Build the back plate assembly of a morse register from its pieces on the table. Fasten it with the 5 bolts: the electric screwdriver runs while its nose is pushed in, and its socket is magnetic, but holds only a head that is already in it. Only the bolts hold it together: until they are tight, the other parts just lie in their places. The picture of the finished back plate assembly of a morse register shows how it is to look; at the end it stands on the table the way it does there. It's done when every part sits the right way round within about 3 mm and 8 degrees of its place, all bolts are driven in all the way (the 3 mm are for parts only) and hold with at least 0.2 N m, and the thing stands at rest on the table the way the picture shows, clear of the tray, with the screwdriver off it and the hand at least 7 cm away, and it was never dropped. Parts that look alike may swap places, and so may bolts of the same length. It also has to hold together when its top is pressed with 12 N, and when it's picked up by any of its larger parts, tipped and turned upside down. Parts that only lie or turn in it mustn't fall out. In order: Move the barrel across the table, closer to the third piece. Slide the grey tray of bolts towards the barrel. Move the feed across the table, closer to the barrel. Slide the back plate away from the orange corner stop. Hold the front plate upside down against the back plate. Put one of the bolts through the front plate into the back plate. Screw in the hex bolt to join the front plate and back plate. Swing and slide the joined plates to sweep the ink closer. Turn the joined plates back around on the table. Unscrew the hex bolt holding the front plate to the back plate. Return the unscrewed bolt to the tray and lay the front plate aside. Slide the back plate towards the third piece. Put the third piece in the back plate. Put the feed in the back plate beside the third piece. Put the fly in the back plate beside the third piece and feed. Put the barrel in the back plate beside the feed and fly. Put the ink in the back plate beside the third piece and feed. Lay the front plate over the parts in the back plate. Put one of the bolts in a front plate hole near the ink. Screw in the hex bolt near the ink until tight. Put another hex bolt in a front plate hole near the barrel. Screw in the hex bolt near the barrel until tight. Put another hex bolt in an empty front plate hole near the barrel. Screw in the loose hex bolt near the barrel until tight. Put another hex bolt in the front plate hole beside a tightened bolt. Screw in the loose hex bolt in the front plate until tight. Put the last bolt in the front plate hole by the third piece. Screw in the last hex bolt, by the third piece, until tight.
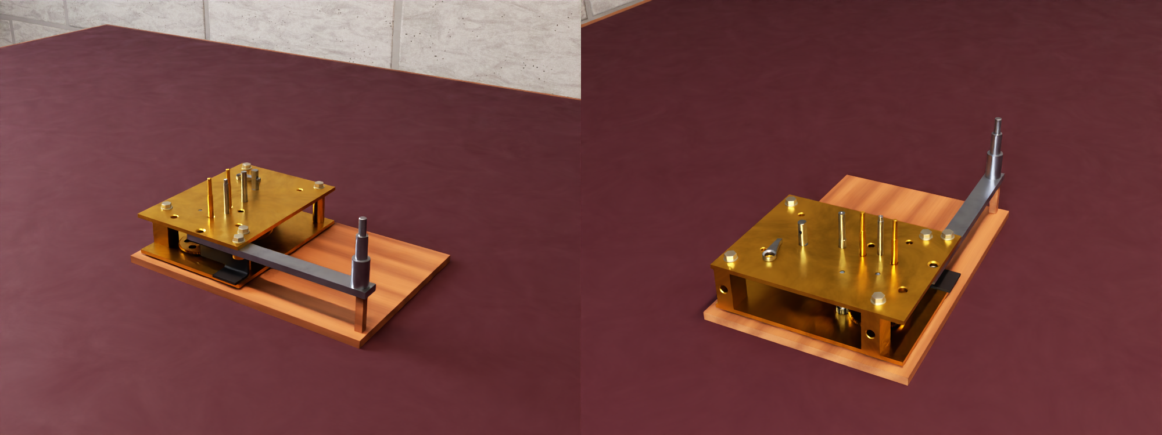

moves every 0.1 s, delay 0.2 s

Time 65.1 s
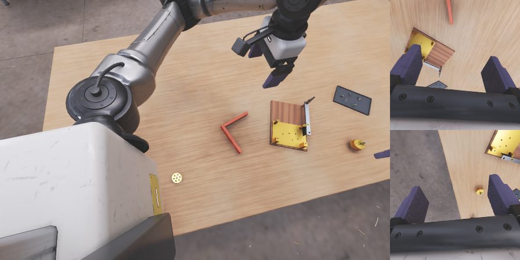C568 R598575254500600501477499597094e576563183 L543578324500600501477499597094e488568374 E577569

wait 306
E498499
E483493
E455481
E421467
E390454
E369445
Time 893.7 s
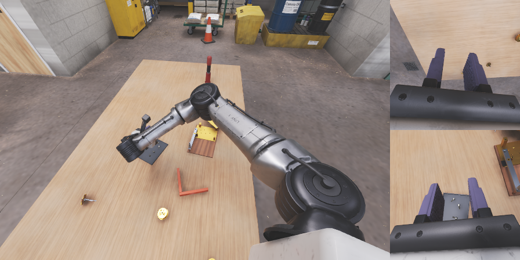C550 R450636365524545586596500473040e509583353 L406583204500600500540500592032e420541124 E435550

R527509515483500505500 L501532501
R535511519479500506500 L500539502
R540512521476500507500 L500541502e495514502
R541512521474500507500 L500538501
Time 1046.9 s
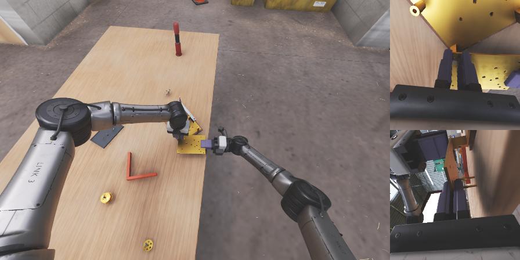C560 R505665327400500503500600501003e582626260 L479663337500600500597500475012e416580302 E508560

L500499500
hold
L500500501500499500505
L500500500500500500505
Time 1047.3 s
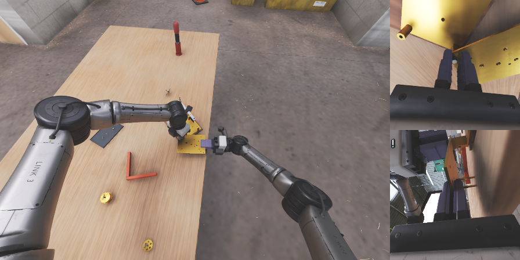C560 R505664327400500503500600501003e582626260 L479663337500600500578500437009e416578302 E508560

hold
hold
L500500500500487500500
L500500500500463500505
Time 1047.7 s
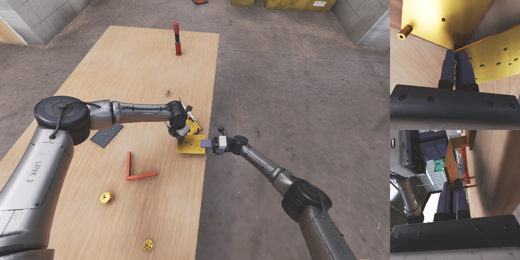C560 R505664327400500503500600501003e582626260 L479663337500600500578500437006e416578302 E508560

L500500500500447500500e500500500
L500500500500442500500
L500500500500441500500
L500501501500441500500e500501500
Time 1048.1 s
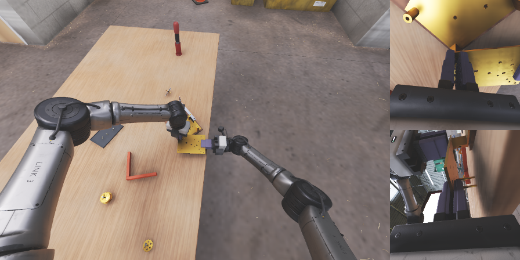C560 R505664327400500503500600501003e582626260 L479663337500600500598500478006e416579302 E508560

L500501501500441500500
L500501501500441500500
L500501501500441500500e500501499
L500501500500441500500
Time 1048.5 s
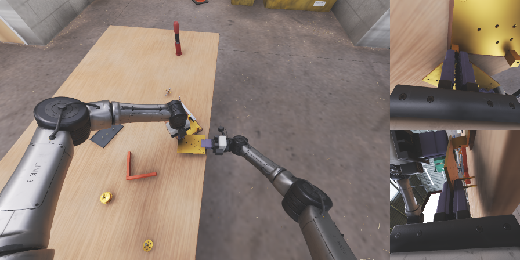C560 R505664327400500503500600501003e582626260 L479662337500600500580500561006e415579302 E508560

L500501500500441501500
L500500500500441500500e500502500
L500500500500441500500
L500500500500441500500
